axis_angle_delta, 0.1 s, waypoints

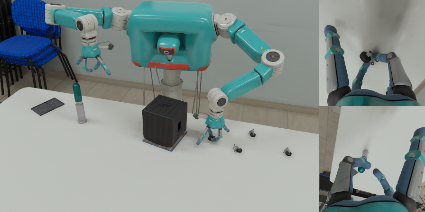R 403 -294 1060, 1 0 -100, 91 -42 1, 11, tips 0 -12 111, 97 0 108, 0 13 111, -96 0 108. L 430 262 778, 0 0 -100, -74 -67 0, 15, tips 0 14 123, 90 0 114, 0 -14 123, -86 0 117. Base. Camera 1586 237 1693, -82 -16 -55, -19 98 -1

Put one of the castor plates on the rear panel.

right position: 0.0 0.1 0.0; rotation: 0.04 -0.08 -1.00 0.5; gripper: 1.1; thumb: 0.0 0.0 0.0; index: 0.0 0.0 0.0; middle: 0.0 0.0 0.0; ring: 0.0 0.0 0.0
left position: -0.2 0.2 -0.3; rotation: -0.05 -0.11 -0.99 0.5; gripper: 0.0; thumb: 0.0 -0.4 -0.2; index: 0.0 0.0 0.0; middle: 0.0 0.6 -0.3; ring: -0.4 0.0 -0.3
base: 0.0 0.0 0.0
